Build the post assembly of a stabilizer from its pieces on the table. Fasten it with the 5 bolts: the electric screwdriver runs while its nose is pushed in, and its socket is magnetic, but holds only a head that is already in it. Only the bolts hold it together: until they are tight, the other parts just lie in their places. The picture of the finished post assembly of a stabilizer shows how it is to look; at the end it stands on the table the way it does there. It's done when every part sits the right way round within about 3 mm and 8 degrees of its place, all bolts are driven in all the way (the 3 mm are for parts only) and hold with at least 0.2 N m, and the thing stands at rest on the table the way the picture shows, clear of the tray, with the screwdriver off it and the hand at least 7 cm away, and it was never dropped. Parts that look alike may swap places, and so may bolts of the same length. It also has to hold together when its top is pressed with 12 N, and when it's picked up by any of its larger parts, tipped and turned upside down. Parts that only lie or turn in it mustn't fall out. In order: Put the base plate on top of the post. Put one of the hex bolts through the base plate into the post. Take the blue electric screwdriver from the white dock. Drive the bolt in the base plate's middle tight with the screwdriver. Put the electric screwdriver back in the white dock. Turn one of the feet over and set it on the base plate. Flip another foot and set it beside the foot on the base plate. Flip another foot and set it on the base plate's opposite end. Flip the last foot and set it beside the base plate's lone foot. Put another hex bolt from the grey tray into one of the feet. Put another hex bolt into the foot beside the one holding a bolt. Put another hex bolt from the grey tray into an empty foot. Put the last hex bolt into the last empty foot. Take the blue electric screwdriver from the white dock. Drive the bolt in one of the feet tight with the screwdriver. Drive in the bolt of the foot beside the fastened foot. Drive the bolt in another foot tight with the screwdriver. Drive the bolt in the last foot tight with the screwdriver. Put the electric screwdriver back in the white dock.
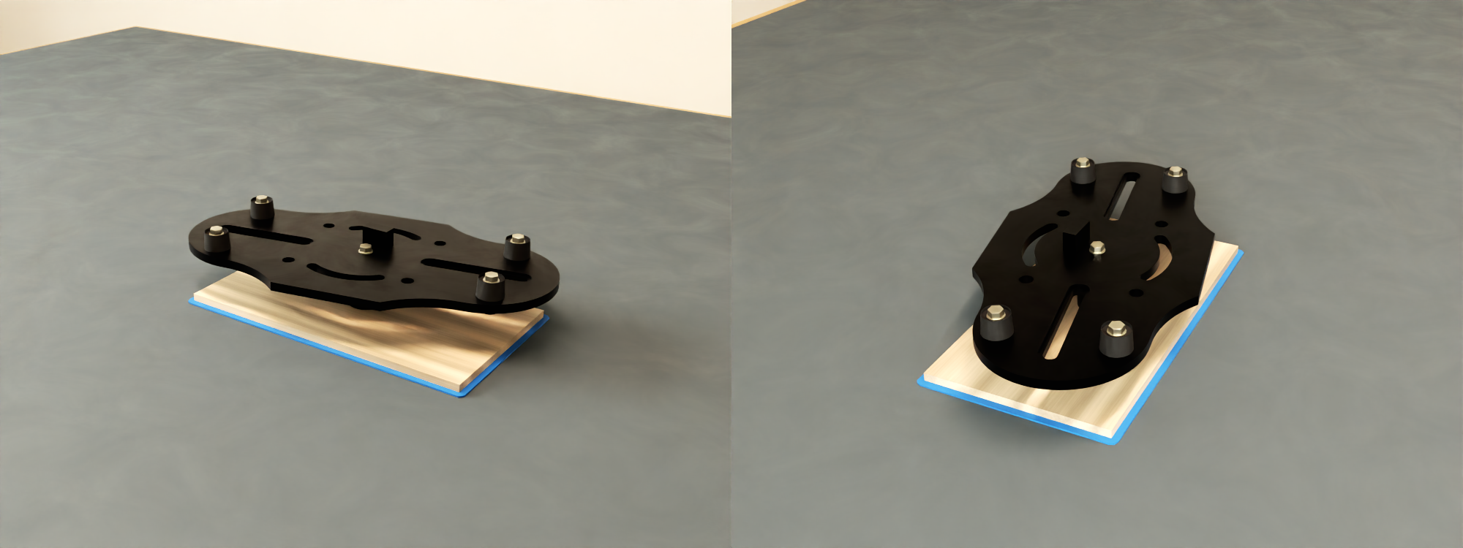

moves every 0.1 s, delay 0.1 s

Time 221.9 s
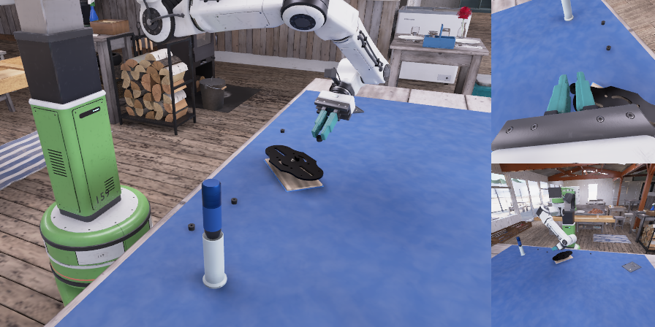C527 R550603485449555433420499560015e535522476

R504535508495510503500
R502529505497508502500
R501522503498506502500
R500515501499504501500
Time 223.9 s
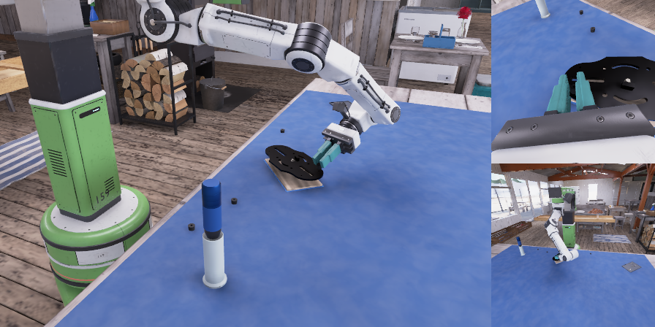C527 R552624490433545441434500575015e539545487

R498503499499501500500
R499503500
R500502500500500500500
R500502500
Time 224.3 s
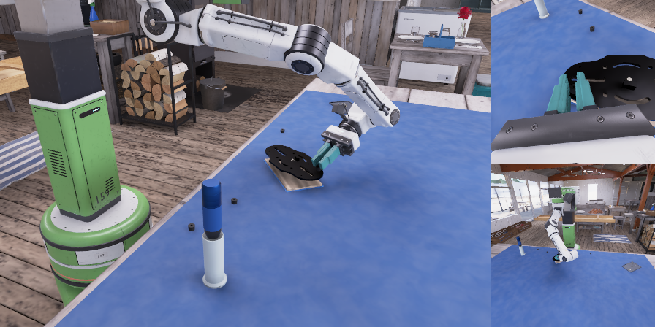C527 R551625489432544441435500576015e539546488

hold
R500501501
R500501501
R500501500
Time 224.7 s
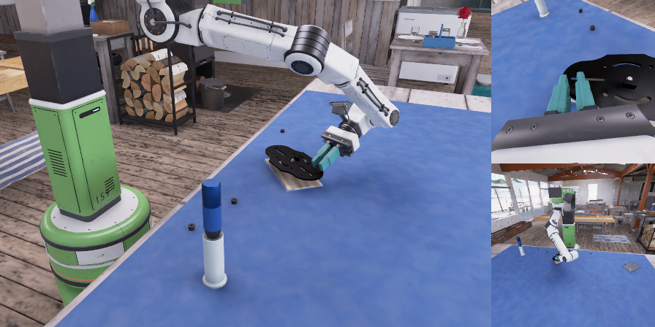C527 R551626489432545441434500576015e539547488

R500501500
R500501500
R500500500
hold
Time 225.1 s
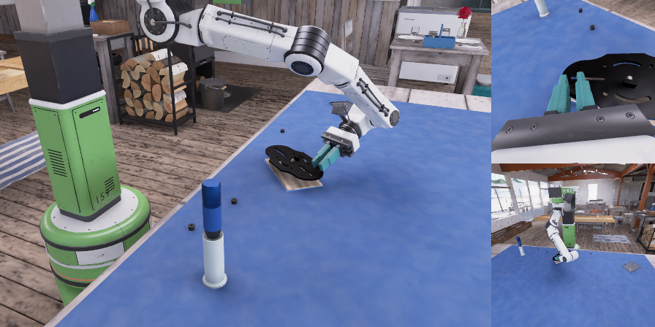C527 R552626489432544441434500576015e539547488

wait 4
R499499500500500500513
hold
hold
R500500500
